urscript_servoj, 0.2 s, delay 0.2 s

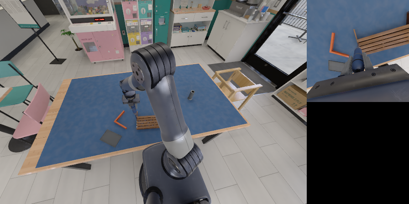R joints -26 39 92 0 49 33, 455 195 210, 0 0 -100, -12 -99 0, 30. Torso joints 578. Base. Camera 13 139 836, 59 -12 -80, -20 -98 0
servoj([-0.4564, 0.6750, 1.6095, 0.0065, 0.8498, 0.5716])
rq_move(186)
set_torso([0.578])
set_base([0.000, 0.000, 0.0000])

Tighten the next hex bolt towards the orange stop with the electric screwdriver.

servoj([-0.4573, 0.6854, 1.6143, 0.0044, 0.8328, 0.5735])
rq_move(255)
set_base([0.000, 0.000, 0.0001])
